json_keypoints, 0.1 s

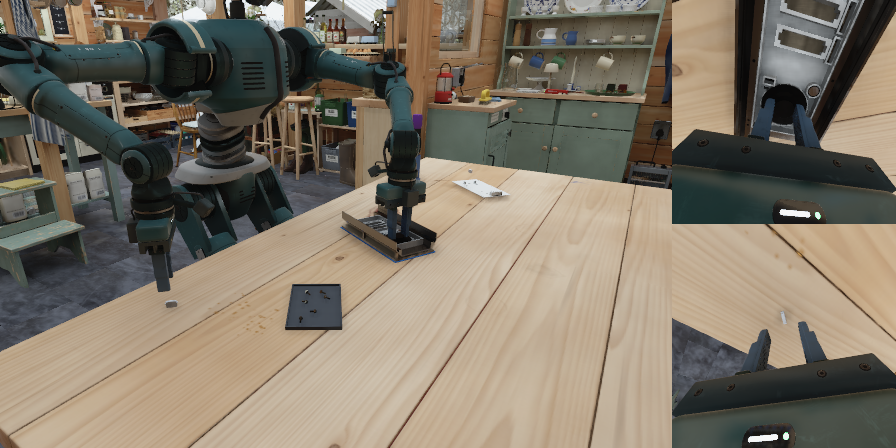R 287 -486 59, 0 0 -100, 74 -68 0, 40. L 512 -7 35, -1 -1 -100, 45 89 -1, 27. Base. Camera 933 -906 436, -52 78 -36, 83 55 0
{"right": {"points": [286.5, -485.4, 179.3, 264.6, -465.5, 59.2, 308.7, -506.1, 59.4]}, "left": {"points": [513.2, -5.3, 155.5, 523.0, 14.1, 35.2, 501.8, -27.9, 35.8]}, "base": [0.0, 0.0, 0.000]}

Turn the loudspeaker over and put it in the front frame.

{"right": {"points": [286.7, -485.4, 179.1, 264.8, -465.5, 59.0, 308.9, -506.1, 59.2]}, "left": {"points": [513.2, -5.5, 151.4, 517.0, 2.0, 31.3, 508.0, -15.8, 31.6]}}
